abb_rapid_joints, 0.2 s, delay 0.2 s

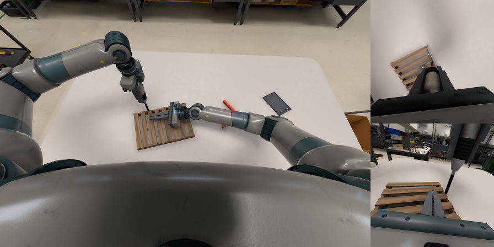R joints 38 21 -82 96 -97 20 -46, 452 195 46, 3 94 -35, 100 -3 0, 2. L joints 63 46 -72 121 -106 98 -21, 504 223 164, 0 0 -100, 100 -3 0, 36. Torso joints 766. Base. Camera 116 3 709, 42 1 -91, 2 -100 0
T_ROB_R: MoveAbsJ [38.4,20.7,-81.7,95.6,-96.6,19.7,-45.8], vmax, fine, tool0;
T_ROB_R: g_MoveTo 2.3;
T_ROB_L: MoveAbsJ [63.4,46.1,-71.6,120.8,-106.3,98.2,-21.2], vmax, fine, tool0;
T_ROB_L: g_MoveTo 35.8;
Set_torso [766.2];
Set_base [0.0,0.0,0.0];

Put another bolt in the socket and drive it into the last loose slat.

T_ROB_R: MoveAbsJ [38.2,20.7,-81.7,95.4,-96.1,19.6,-46.5], vmax, fine, tool0;
T_ROB_R: g_MoveTo 4.4;
T_ROB_L: MoveAbsJ [63.3,46.1,-71.6,120.8,-106.3,98.1,-21.2], vmax, fine, tool0;
T_ROB_L: g_MoveTo 0.4;
